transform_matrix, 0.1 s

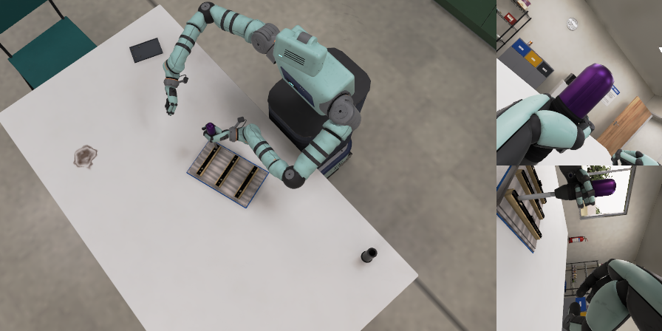R 585 -325 151, 69 8 -72, 28 89 37, 3, tips 14 28 91, 15 50 91, 5 37 62. L 516 -155 185, 26 -96 9, -96 -27 -8, 0, tips 30 -51 88, 16 -29 66, 5 -26 64. Base. Camera 830 636 1909, -19 -29 -94, -76 64 -5
right matrix: -0.672 0.278 0.686 0.585 0.453 0.887 0.084 -0.325 -0.586 0.367 -0.722 0.151; gripper: 0.003; thumb: 0.014 0.028 0.091; index: 0.015 0.050 0.091; middle: 0.005 0.037 0.062
left matrix: -0.104 -0.960 0.260 0.516 0.066 -0.267 -0.961 -0.155 0.992 -0.083 0.091 0.185; gripper: 0.000; thumb: 0.030 -0.051 0.088; index: 0.016 -0.029 0.066; middle: 0.005 -0.026 0.064
base: 0.000 0.000 0.000

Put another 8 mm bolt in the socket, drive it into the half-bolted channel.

right matrix: -0.672 0.279 0.686 0.585 0.453 0.887 0.084 -0.325 -0.585 0.367 -0.723 0.151
left matrix: -0.103 -0.960 0.260 0.516 0.074 -0.268 -0.961 -0.155 0.992 -0.080 0.099 0.181; thumb: 0.029 -0.062 0.082; index: 0.016 -0.037 0.042; middle: 0.006 -0.039 0.046
